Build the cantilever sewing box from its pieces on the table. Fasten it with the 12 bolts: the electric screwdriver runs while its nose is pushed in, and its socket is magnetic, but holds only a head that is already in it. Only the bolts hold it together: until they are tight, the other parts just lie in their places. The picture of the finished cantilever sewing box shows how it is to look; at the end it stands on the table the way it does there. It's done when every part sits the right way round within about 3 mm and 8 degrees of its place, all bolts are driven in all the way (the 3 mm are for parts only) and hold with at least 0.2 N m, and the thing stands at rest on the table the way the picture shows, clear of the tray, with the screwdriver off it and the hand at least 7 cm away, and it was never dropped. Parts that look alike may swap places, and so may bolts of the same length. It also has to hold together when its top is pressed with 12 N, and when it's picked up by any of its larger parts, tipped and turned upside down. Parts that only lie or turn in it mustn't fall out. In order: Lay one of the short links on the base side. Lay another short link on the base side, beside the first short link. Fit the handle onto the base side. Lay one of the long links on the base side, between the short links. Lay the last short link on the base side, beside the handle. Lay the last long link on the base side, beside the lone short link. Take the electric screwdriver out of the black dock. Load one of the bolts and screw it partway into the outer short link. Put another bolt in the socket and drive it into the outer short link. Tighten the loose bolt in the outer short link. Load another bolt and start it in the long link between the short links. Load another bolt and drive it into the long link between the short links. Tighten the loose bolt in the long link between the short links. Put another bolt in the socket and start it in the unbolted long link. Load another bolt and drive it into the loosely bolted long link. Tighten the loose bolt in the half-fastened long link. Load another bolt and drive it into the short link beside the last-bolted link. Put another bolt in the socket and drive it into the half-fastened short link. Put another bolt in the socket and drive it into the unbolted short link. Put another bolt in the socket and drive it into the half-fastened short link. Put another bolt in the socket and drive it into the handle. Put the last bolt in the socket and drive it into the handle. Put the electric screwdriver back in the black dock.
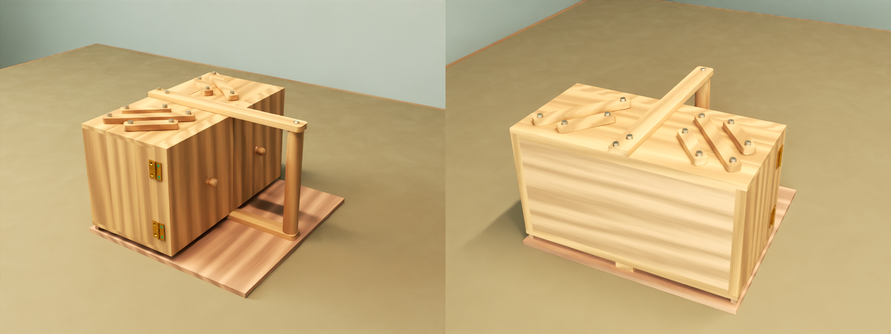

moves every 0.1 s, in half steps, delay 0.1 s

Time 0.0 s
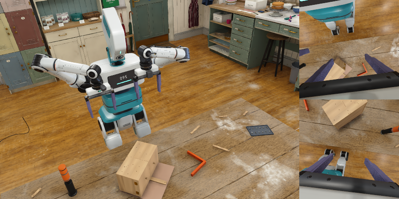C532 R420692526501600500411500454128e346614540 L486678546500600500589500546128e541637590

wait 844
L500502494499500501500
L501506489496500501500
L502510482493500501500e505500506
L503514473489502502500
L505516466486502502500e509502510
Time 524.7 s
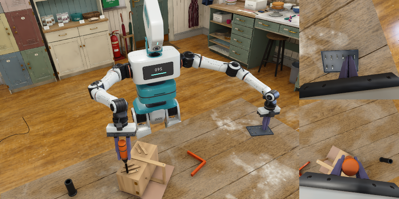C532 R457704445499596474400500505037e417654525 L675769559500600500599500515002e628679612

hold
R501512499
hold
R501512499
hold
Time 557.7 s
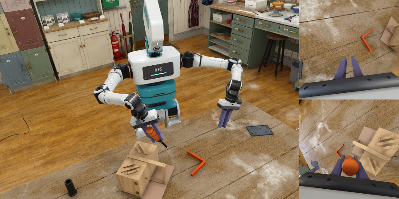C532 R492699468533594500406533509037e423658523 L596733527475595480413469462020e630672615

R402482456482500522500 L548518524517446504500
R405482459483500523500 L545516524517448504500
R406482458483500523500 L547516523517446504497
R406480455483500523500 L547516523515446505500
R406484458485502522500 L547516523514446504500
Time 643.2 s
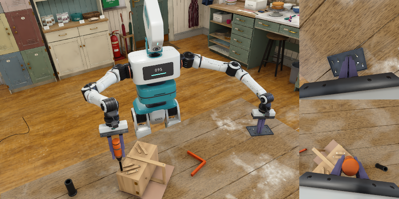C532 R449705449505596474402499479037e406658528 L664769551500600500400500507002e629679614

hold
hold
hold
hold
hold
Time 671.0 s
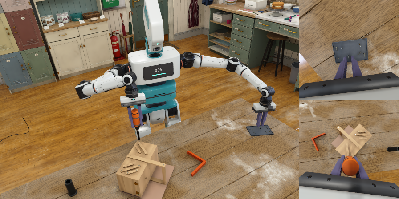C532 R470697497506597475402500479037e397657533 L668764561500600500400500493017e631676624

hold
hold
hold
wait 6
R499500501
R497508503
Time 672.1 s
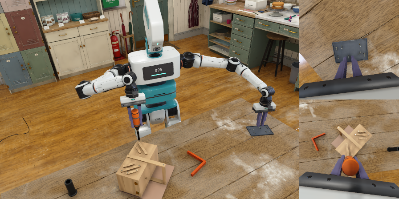C532 R469697497506597475402500479037e397657533 L668764561500600500400500493017e631676624

R497512503
R499510501
R500506500
R499504501
R499502501
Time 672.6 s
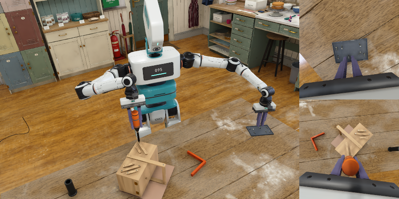C532 R469700498506597475402500479037e396658534 L668764561500600500400500493017e631676624

R499502501
R499502501
R500504503
hold
R500504500
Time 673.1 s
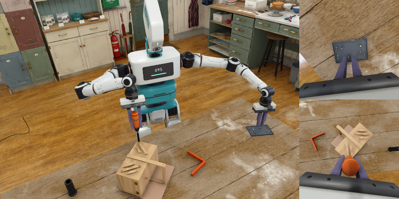C532 R469701498506596474402500479037e395658534 L668764561500600500400500493017e631676624

R500504500
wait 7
R500500500
R501494501
hold
R500496500 L500498500
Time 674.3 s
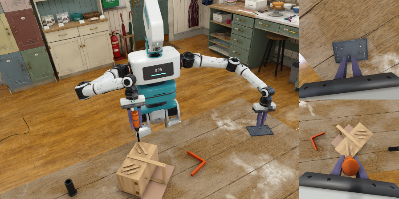C532 R469701498506597475402500479037e396658534 L668764561500600500400500493017e631676624

R499500501
R499502501
R500502500
R500502500
hold
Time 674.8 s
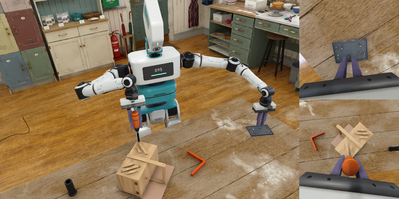C532 R469701498506597475402500479037e395659534 L668763561500600500400500493017e631676624

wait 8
R500498500
R500500500
hold
R499500499
hold
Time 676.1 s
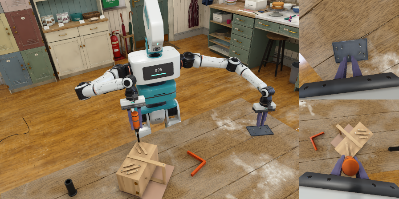C532 R469702498506597475402500479037e395659534 L668764561500600500400500493017e631676624

R500500500
R501500501
R501502501
hold
hold
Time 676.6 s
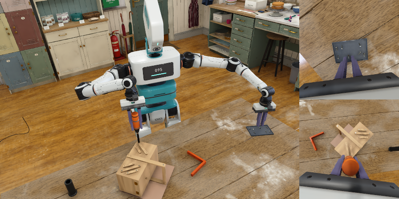C532 R469703498506597475402500479037e395659534 L668764561500600500400500493017e631676624

R500500500
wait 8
R501496501
R501494501
hold
R500496500
R500498500
R500500500
R500502500
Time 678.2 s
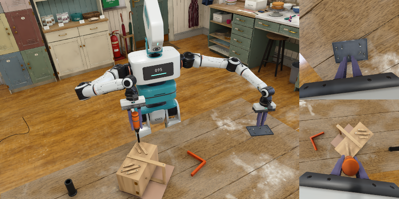C532 R469702498506597475402500479037e395659534 L668763561500600500400500493017e631676624

R500502503
R500500503
hold
hold
hold
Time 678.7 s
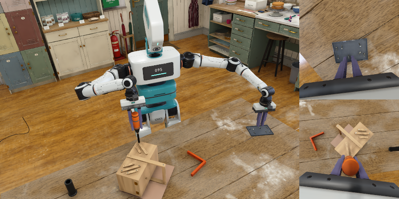C532 R469703498506597474402500479037e395659534 L668764561500600500400500493017e631676624

hold
hold
hold
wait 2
R500502500
R500506500
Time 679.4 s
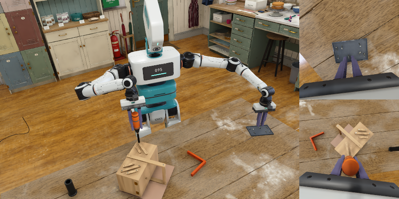C532 R469703498506597474402500479037e395659534 L668764561500600500400500493017e631676624

R500510500
R500510500
R500510500
hold
hold
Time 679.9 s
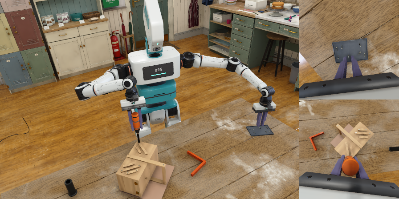C532 R469704498506597474402500479037e395660534 L668763561500600500400500493017e631676624

hold
hold
hold
hold
hold
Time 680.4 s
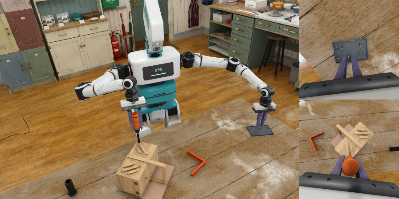C532 R469704498506597474402500479037e395660534 L668764561500600500400500493017e631676624

hold
hold
hold
hold
hold
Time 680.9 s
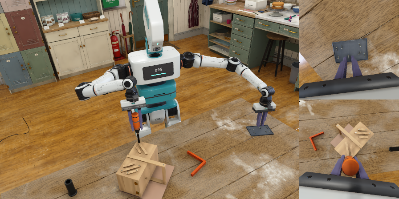C532 R469704498506597474402500479037e395660534 L668763561500600500400500493017e631676624

hold
hold
hold
hold
hold
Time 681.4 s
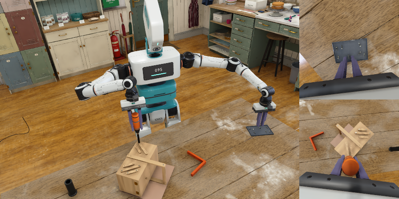C532 R469704498506597474402500479037e395660534 L668763561500600500400500493017e631676624

hold
hold
hold
hold
hold
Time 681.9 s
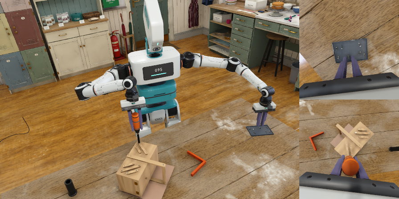C532 R469704498506597474402500479037e395660534 L668763561500600500400500493017e631676624

hold
hold
hold
hold
hold
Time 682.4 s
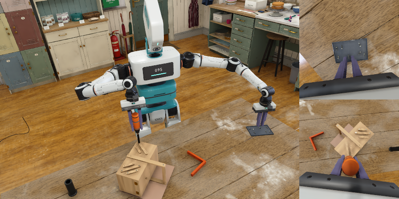C532 R469704498506597475402500479037e395660534 L668763561500600500400500493017e631676624

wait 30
L500502500500500500490
L500506503
L500510503
L500512503500498500500
L500512503
L501512504
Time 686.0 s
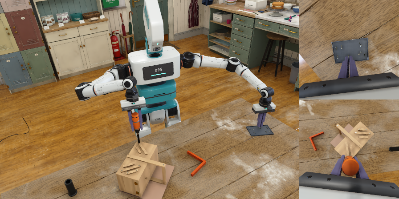C532 R469704498506597475402500479037e395660534 L668766562500600500400500492005e631676624

L501512504
L500512503
L500512500
L500510500
L501508501500498500500
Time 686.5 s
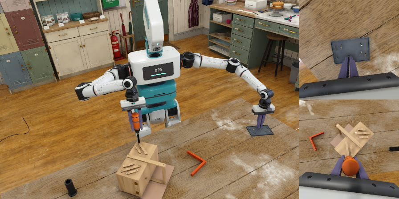C532 R469704498506597475402500479037e395660534 L668769563500600500400500492005e630677623

L501508501
L501510501500500500500
R501498499500500500500 L500502500
hold
hold
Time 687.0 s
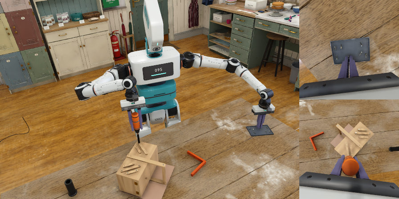C532 R469704498506597475402500479037e395660534 L668769563500600500400500491005e630677623

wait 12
L503502500500500500495
hold
hold
hold
hold
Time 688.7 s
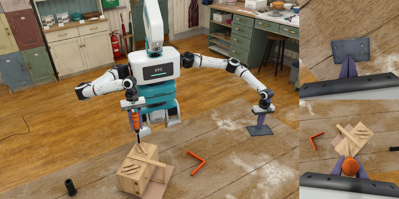C532 R469704498506597475402500479037e395660534 L669769563500600500400500491002e630678623

hold
hold
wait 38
R500494500 L500490500
R503482500 L499470501
R503466500 L482458498500504503500
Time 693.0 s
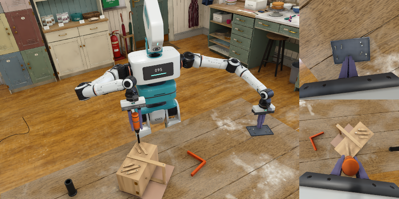C532 R469703498506597475402500479037e395659534 L669767563500600500400500491002e631676625

R501458501 L455456489500512508500
R513466502503502495500 L429466480501520513500
R534474505511504488500 L411478475501526516500
R556492506515506481500 L404484473501528516500
R575516509520508474500 L404486470499528517500
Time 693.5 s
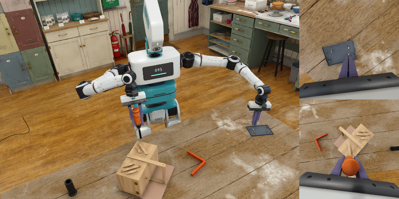C532 R474695498511597480402508481037e400657532 L652758558491600501401491508002e631674627

R583532509522510470500 L402486472498528518500
R586534509524510470500 L399484474498528518500
R586532512526510472500 L398484476496528517500
R584532513526510472500 L401484473495528518500
R584532513526508472500 L401484470495528518500
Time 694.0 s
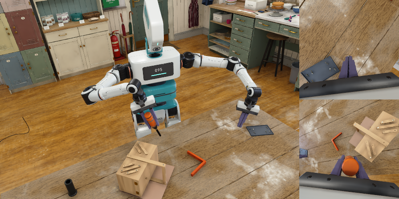C532 R497704501536593500407536495037e408667527 L624754551476597502409477535002e631676622

R584532511529508472500 L401482470495526518500e496504471
R583530512531508475500e535538491 L400482472492526518500
R583528512530508476500 L401482473490526519500
R580528515527506479500 L401484473490526519500
R574530517525506480500 L402484472491526516500
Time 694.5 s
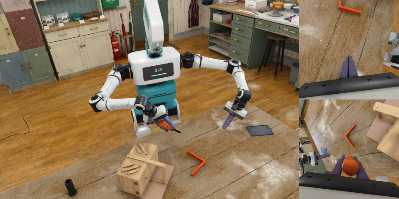C532 R520713505557579522418555515037e418678525 L596749542461592504426466558002e629678614

R563530519519506486500 L404484473489526518500
R550530523510502491500 L402484475488526519500
R536524522504500496500 L406486476489522518500
R522516515 L415488477489520515500
R511508509 L426488480488518513500
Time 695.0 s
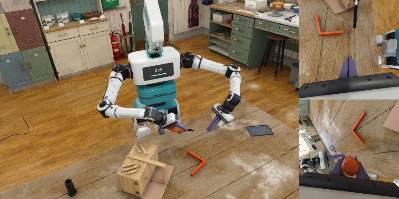C532 R534721510565570530424560525037e425686525 L570745535448585506448463577002e625683603

R504502504 L440490484491514511500
L457492490494510508500
R500498500501500499500 L471494494495508507500
L483496496
hold
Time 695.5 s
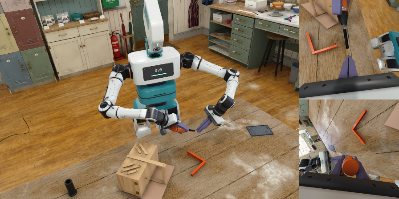C532 R535722511565570530424560525037e426686525 L557742532442581506460465585002e622685599

L500500500
hold
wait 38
L496492496
L491484490
L488484487
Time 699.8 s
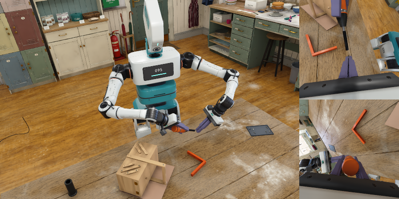C532 R536722511565570530424560525037e426686525 L556741531442581506460465585002e622685598

L488488487
L491490490
L493492493
L492492494
L493494495
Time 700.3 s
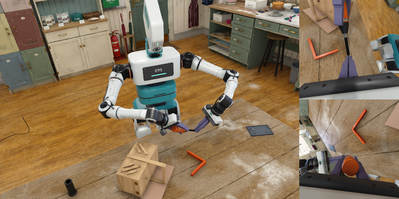C532 R535722511565570530424560525037e425686525 L554738528442581506460465585002e620684594

L493494495
hold
L496496498
hold
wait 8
L493494495
